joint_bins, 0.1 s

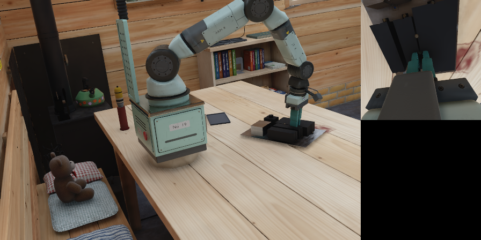R joints 25 58 18 95 -20 34 -113, 489 -114 61, -5 10 -99, 90 43 0, 11. Camera -417 -1296 622, 32 89 -33, 92 -37 -11

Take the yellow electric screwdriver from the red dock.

128 126 129 129 128 129 128 30
